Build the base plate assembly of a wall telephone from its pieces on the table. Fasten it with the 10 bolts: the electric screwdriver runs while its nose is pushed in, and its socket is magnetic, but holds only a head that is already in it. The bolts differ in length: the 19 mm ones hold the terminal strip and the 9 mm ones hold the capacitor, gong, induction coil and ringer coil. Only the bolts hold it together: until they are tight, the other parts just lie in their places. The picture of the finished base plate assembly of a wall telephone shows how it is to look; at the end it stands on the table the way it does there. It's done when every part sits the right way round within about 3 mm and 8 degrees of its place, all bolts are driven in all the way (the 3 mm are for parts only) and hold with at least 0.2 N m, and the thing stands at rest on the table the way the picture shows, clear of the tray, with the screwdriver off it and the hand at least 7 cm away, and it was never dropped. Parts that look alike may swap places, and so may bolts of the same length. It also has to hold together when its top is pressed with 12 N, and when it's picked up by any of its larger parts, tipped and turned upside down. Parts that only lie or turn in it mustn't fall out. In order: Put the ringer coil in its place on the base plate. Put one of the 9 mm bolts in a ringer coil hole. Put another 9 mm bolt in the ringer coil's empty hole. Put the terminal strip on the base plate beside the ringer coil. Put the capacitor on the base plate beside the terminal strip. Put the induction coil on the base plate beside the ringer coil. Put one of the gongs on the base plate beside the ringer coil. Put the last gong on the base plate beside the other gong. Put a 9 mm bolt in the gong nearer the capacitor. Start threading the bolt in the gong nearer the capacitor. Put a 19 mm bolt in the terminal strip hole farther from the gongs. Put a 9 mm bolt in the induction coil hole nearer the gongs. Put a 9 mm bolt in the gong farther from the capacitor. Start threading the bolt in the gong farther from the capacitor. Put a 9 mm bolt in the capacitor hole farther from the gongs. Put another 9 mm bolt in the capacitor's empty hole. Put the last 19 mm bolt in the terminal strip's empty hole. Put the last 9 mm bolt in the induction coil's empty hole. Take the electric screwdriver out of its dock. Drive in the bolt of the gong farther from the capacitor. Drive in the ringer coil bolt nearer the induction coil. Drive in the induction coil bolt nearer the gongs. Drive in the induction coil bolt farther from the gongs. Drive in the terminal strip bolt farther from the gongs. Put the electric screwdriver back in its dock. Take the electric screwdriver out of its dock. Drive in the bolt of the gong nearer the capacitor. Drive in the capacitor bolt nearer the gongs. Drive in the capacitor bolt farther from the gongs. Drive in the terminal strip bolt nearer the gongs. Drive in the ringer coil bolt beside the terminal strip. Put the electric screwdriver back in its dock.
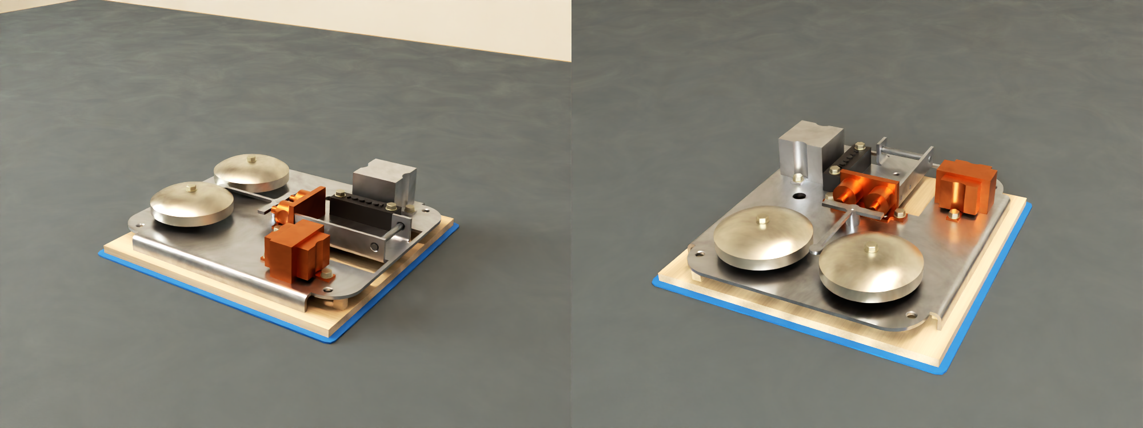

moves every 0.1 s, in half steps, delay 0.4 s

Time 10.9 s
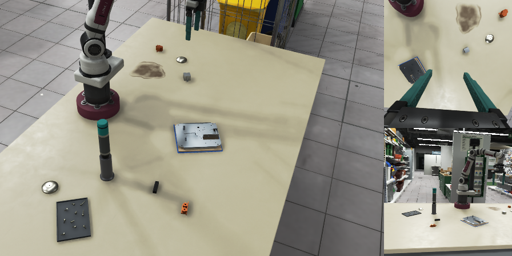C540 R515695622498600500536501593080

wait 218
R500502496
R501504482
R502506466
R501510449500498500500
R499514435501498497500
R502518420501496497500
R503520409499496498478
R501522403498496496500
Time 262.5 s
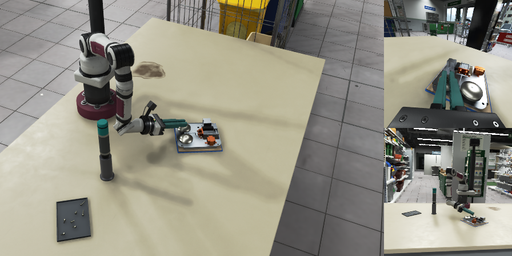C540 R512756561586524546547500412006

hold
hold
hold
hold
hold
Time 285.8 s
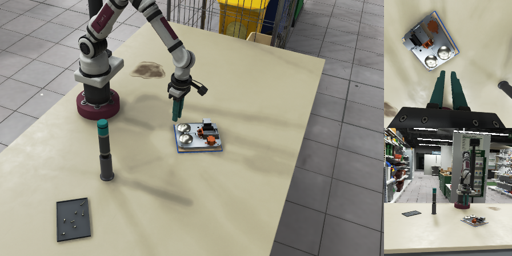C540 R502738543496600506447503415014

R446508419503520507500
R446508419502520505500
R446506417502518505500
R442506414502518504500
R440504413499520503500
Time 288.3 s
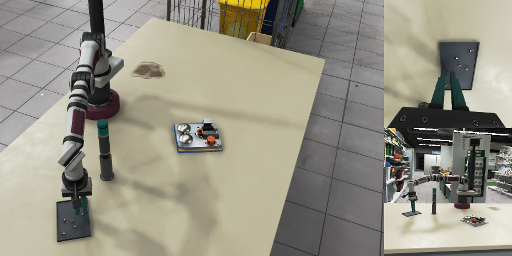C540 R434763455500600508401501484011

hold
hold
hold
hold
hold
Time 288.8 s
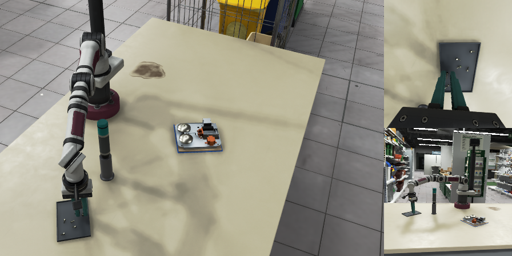C540 R434764455500600508401501484011

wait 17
R500502500
R498508501
R499512503
R499512503
R501508502
R500506500
hold
hold
R500502500500500500489
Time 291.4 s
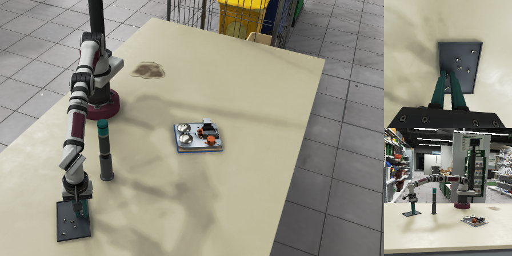C540 R434766455500600508401501484011

hold
hold
hold
hold
hold
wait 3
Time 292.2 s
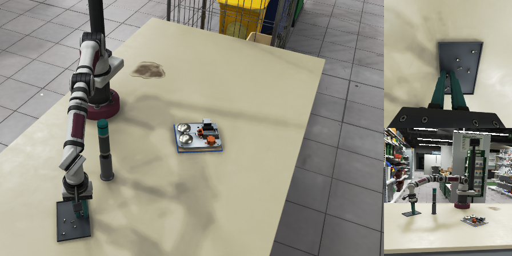C540 R434767455500600508401501484011

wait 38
R500498500
R501484502
R503468501
R502450499
R504436500501496497500
R517434510504486489500
R529440520505476482500
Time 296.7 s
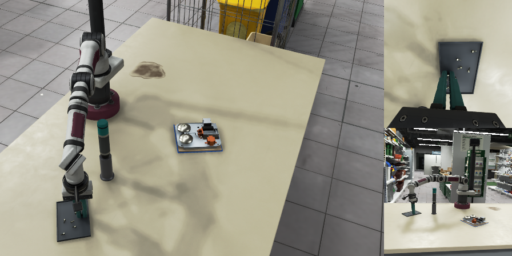C540 R434765455500600508401501484006

R536452526506472478500
R536464528507472475500
R540478530507472477500
R546488534507470477500
R549498535507470475500
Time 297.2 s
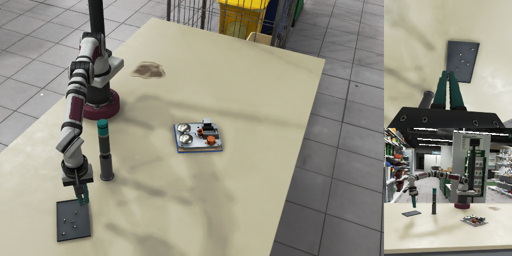C540 R438749457506599509404508474006

R549502535505470476500
R549502537505472476500
R550502539507472475500
R553506540506472473500
R554508544504472474500
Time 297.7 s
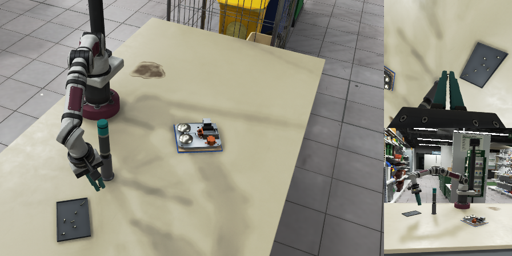C540 R449744465523595519418530450006

R554508548503474472500
R555506550503474472500
R557506549503474472500
R558508551502474471500
R557508554502476471500
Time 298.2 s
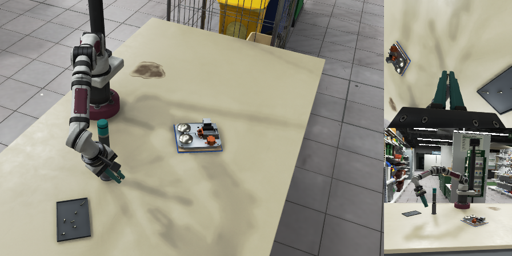C540 R462744475537588529440546434006

R553504555502476471500
R555500559502474471500
R555498561500474471500
R557494560500476471500
R559492559500476471500
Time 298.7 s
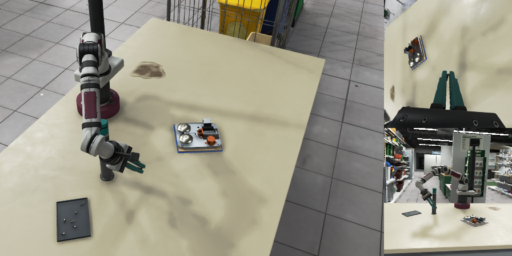C540 R479746490551575542475560424006

R560490561500474471500
R556488563500474471500
R554486562500474471500
R551484561501474473500
R553482560501474473500
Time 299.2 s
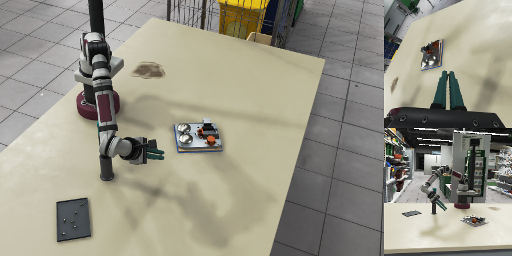C540 R494745506557561555510561422006

R552480558501474473500
R547480558503474472500
R546484559503474472500
R546486559502474471500
R544486559502476471500
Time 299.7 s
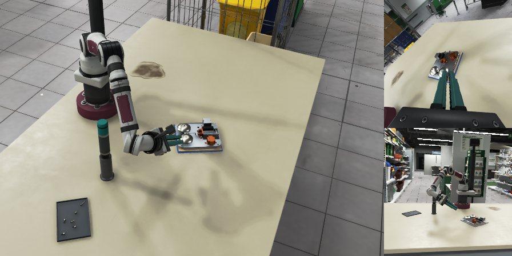C540 R507742521556548568541555427006

R539488557500476471500
R535490554500476471500
R537492554500478471500
R538498551500478471500
R536506547498478470500
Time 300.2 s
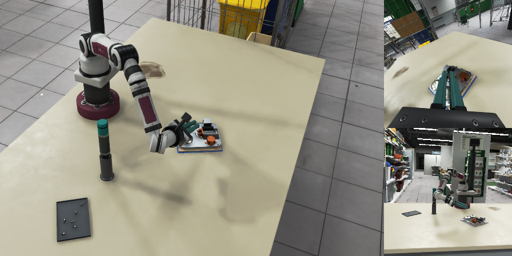C540 R521736539547532582572539443006

R533512545496478471500
R529520542496478471500
R527530541494480472500
R519546533495484478500
R510558522498490486500
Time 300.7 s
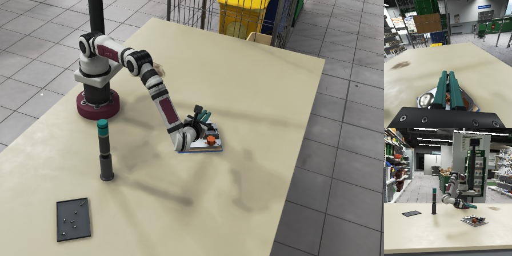C540 R531735552536522591590519460006

R505558511
R501552502499500498500
R500540500
R502526499
R501512497
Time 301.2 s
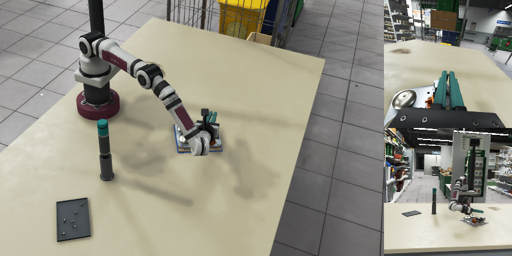C540 R537745563522518596598494479006

hold
R500500500
hold
hold
hold
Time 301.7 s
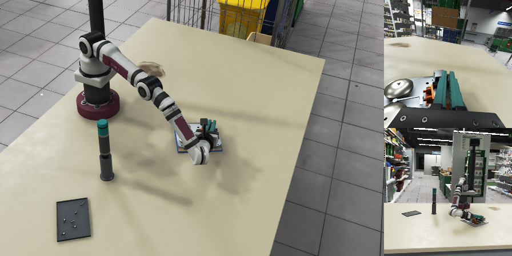C540 R538755563522518596598493479006

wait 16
R502502499
R504504498
hold
R501502502
hold
R501502502
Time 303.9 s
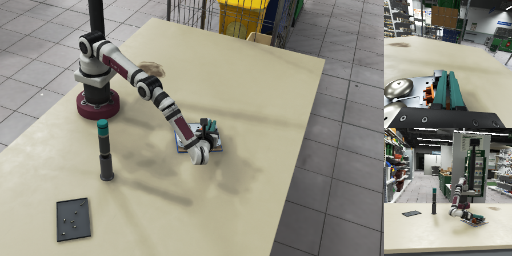C540 R538755563522519596598493479006

hold
R502504499
hold
R500500500500500500500
hold
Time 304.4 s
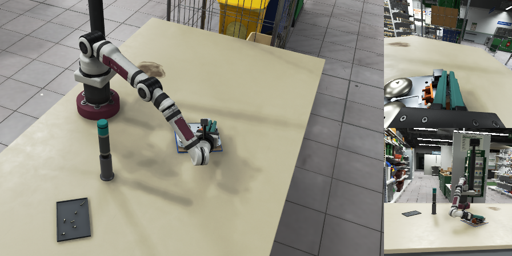C540 R538755563522519596598493479006

hold
hold
hold
hold
hold
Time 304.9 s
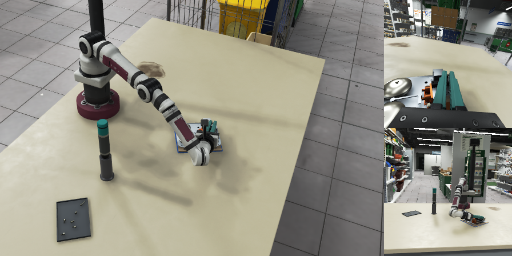C540 R538755563522518596598493479006

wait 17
R499500498
R499498498
R499498498
R499500498
R501502497
R502504499
hold
hold
R500504500
